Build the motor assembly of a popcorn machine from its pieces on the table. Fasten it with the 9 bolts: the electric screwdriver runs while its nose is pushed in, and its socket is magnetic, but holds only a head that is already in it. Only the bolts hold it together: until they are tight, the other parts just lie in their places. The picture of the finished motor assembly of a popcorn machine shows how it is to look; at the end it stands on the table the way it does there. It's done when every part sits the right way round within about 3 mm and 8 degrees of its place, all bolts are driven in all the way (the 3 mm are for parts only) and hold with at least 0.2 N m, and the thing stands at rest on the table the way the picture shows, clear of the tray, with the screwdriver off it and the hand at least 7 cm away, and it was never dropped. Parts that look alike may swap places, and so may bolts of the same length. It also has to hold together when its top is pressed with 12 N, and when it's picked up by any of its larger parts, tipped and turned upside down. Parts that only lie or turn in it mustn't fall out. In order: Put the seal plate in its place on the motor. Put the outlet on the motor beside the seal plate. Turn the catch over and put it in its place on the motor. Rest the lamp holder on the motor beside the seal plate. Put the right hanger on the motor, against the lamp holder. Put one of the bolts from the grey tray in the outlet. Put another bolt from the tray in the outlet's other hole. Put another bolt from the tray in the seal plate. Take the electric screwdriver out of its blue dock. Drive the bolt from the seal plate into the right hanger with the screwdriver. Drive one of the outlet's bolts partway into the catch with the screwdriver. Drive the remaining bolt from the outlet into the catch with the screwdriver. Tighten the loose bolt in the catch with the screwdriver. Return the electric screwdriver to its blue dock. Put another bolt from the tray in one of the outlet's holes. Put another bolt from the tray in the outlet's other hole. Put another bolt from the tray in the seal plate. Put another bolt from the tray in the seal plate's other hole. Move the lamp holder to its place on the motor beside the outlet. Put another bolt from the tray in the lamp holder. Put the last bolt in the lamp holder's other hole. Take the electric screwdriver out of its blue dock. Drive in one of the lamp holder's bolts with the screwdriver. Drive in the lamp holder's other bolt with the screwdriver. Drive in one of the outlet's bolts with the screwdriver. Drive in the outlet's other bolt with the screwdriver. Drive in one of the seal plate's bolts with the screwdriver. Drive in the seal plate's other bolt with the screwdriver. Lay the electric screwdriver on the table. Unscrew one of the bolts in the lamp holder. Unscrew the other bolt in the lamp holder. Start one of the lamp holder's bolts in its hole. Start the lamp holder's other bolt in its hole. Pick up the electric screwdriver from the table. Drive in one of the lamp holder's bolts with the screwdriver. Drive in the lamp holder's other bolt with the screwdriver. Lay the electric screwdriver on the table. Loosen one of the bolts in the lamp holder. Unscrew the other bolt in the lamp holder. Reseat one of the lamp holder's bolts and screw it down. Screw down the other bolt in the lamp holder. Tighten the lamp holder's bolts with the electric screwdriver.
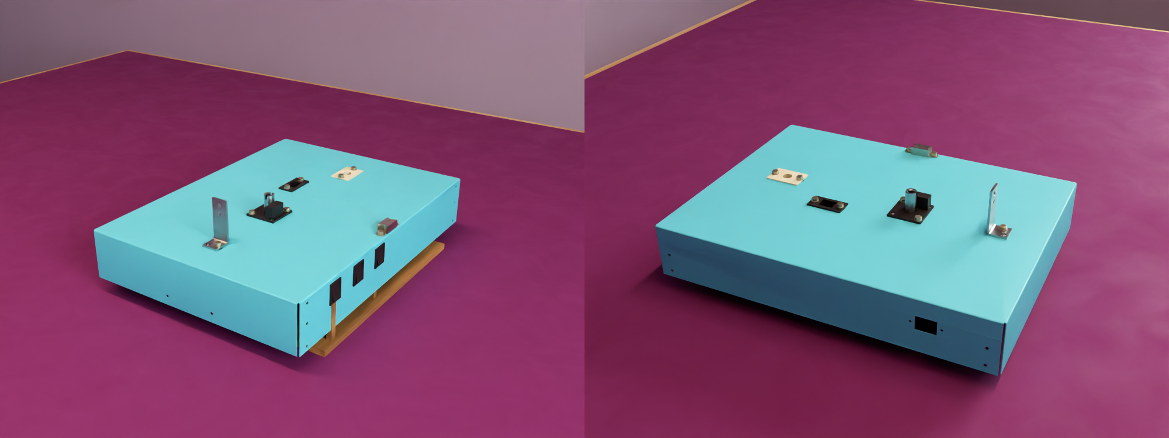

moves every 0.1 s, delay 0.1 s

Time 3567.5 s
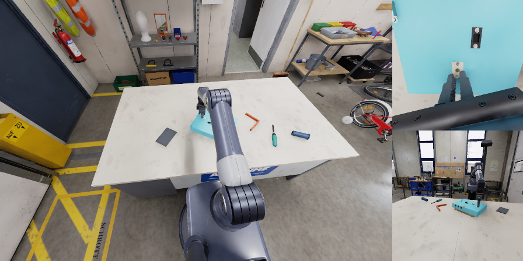C554 R507695426500600499507499400012e518592354 E494554

R501499499500451500500
R501499499500451500500
R500499499500450500500
R500499499500456500500
R500499499500476500500
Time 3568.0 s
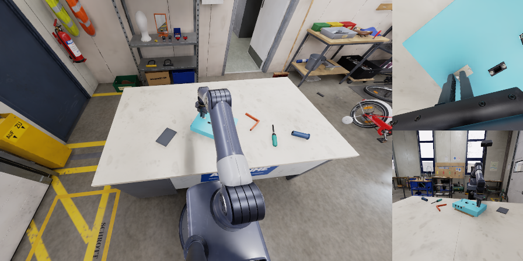C554 R507695426500600499579499439012e517592354 E494554

hold
hold
hold
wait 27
R501500499500500500488
hold
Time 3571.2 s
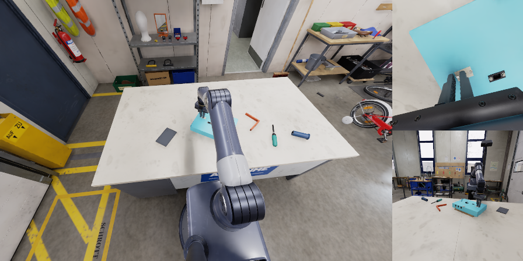C554 R507695426500600499586499449011e517592354 E494554

hold
hold
hold
hold
hold
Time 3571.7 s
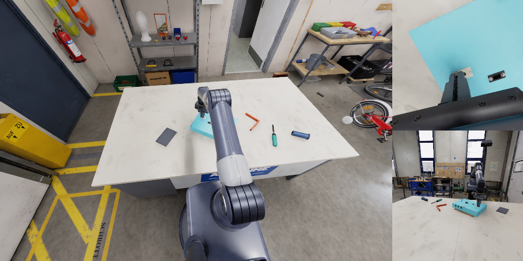C554 R507695426501600499586499449005e517592355 E494554

hold
hold
hold
hold
hold
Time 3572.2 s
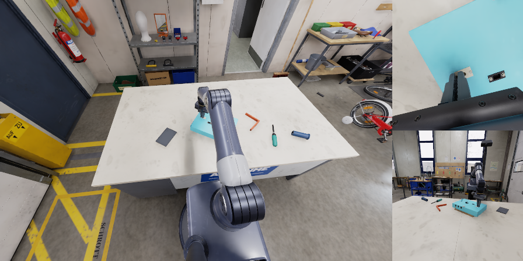C554 R507695426501600499586499449005e517592355 E494554

hold
hold
R500499499501508500500
R500499499501527500500
R501499499500541500500
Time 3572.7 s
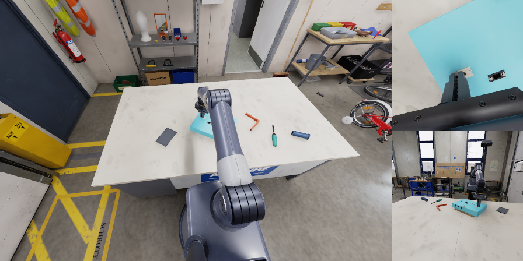C554 R507695426500600499584499445005e517592354 E494554

R501499499500545500500
R501499499500546500500
R501499499500546500500
R501499499500546500500
R501499499500546500500
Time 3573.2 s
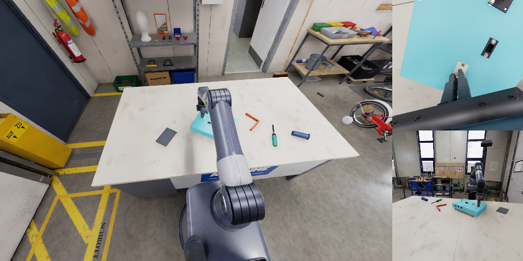C554 R511693424500600499507499400005e521590352 E494554

R501499499500545500500
R501499499500546500500
R501499499500546500500
R501499498500545500500
R500499499500545500500
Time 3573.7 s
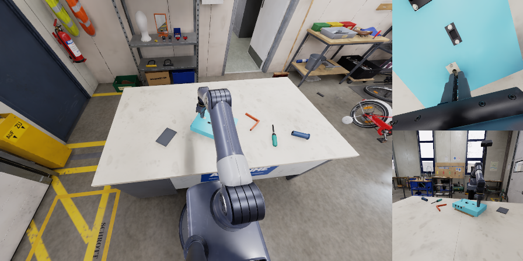C554 R507695426500600499434499425005e518592354 E494554

R500499498500546500500
R501499498500546500500
R501500498500546500500
R501500499500546500500
R501500499500545500500
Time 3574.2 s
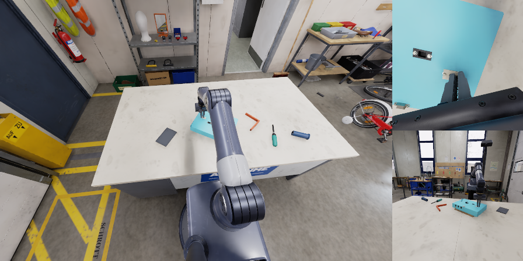C554 R507695426500600499401500510005e517592354 E494554

R501500500500546500500
R501500499500545500500
R501500499500545500500
R501500499500547500500
R501500498500546500500
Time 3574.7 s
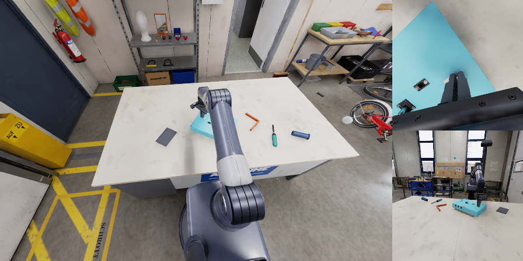C554 R507695426500600499437501578005e518592354 E494554

R501500498500545500500
R501500498500536500500
R501500498500518500500
R501500498500505500500
hold
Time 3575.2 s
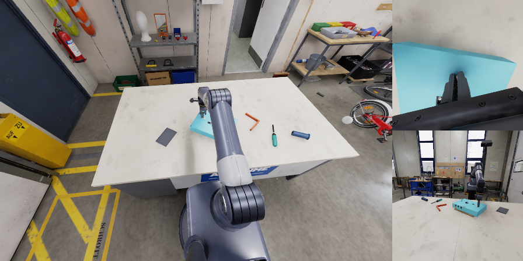C554 R510693424500600500501500600005e521590352 E494554

hold
hold
hold
hold
R501500498500499500514
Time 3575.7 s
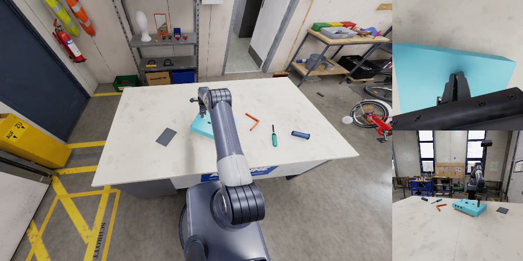C554 R510693424500600500501500600005e521590352 E494554

R501500498500499500507
hold
hold
R500499499500494500500
R500499500500475500500
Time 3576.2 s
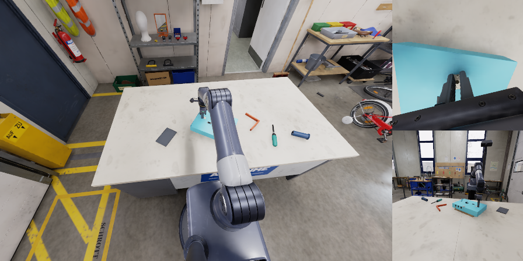C554 R507695426500600500501500600012e518592354 E494554

R500499500500457500500
R500499499500451500500
R500499499500451500500
R500499500500451500500
R501499500500450500500
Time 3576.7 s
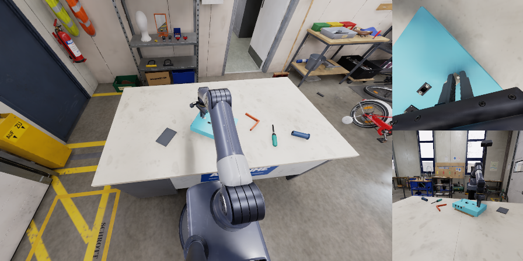C554 R507695426500600499427500568012e518592354 E494554

R501499499500450500500
R501499499500450500500
R500499500500450500500
R500499500500450500500
R500499499500451500500
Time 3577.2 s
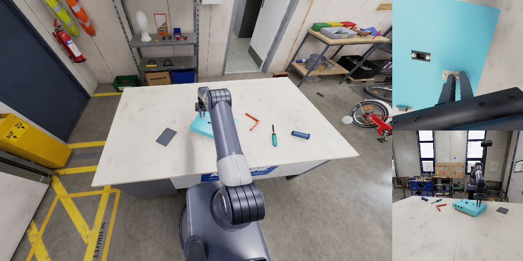C554 R507695426500600499402500480012e517592355 E494554

R501499499500450500500
R501499499500450500500
R501499499500451500500
R501499499500451500500
R501499499500450500500
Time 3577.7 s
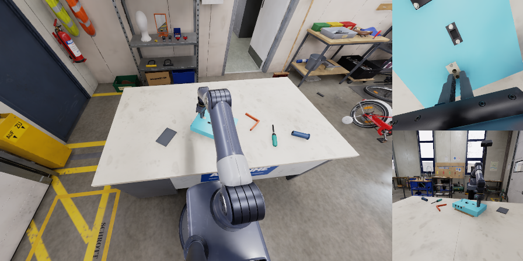C554 R507695426500600499459499409012e517592354 E494554

R500499499500450500500
R500499499500450500500
R500499500500450500500
R500499500500450500500
R500500499500451501500
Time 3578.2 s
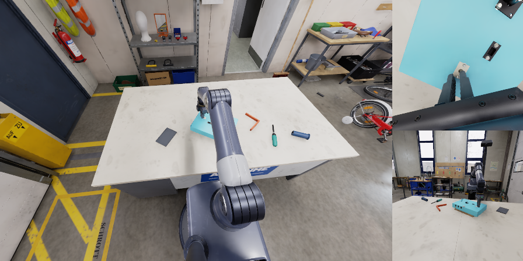C554 R507695426501600499551499414012e517592354 E494554

R501500499500457501500
R501499499500475500500
hold
hold
hold
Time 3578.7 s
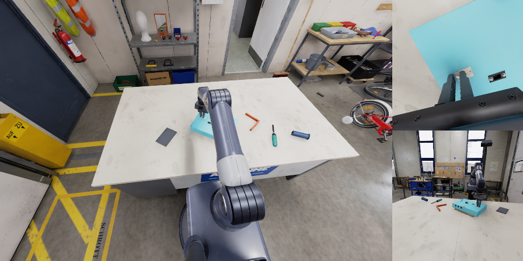C554 R507695426500600499586499450012e517592354 E494554

hold
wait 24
R501499499501503500500
R501499499501509500500
R501499500500510500500
hold
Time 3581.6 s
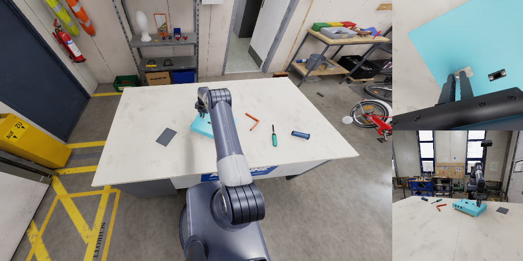C554 R507695426500600500582500442012e517592354 E494554

hold
hold
R500499499
hold
hold
R501499499500500500488
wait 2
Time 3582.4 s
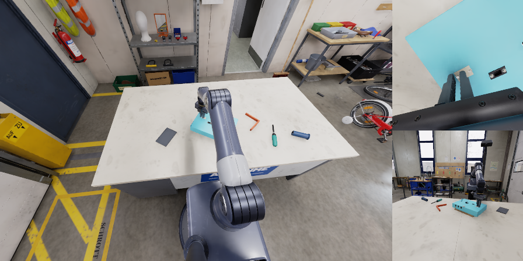C554 R507695426500600499580499440008e517592354 E494554

hold
hold
hold
hold
hold
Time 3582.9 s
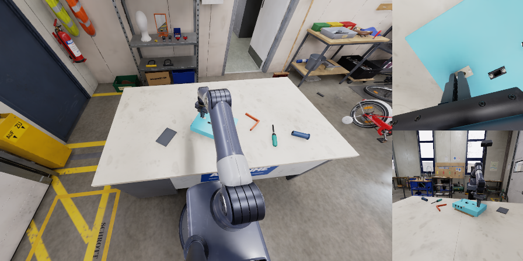C554 R507695426501600499580499440005e517592354 E494554

hold
hold
hold
hold
hold
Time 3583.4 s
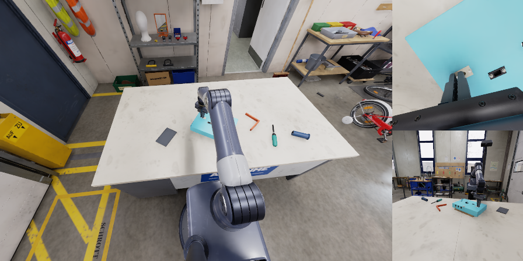C554 R507695426501600499580499440005e517592354 E494554

hold
hold
hold
R500499499500514500500
R500499498500533500500
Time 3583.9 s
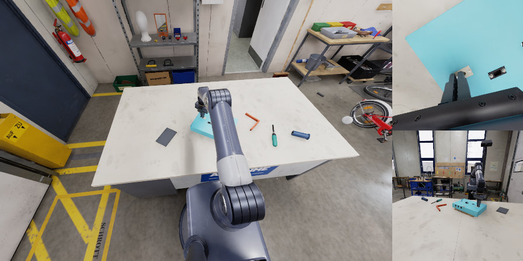C554 R507695426501600499575499434005e517592354 E494554

R500499498501543500500
R500499499501546500500
R501499499500546500500
R501499499500546500500
R501499499500546500500
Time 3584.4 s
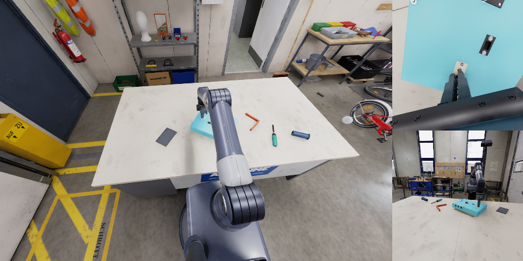C554 R511693424500600500499500400005e521590352 E494554

R501500499500545500500
R501500499500545501500
R500500499500546501500
R500500499500546500500
R500499499500546500500
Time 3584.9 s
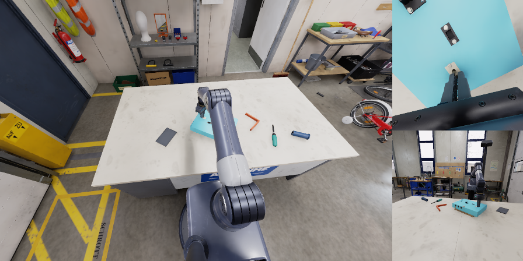C554 R507695426500600500424500436005e517592354 E494554

R500500499500546500500
R501500498500545501500
R500500499500545501500
R500500499500546500500
R500500499500546500500
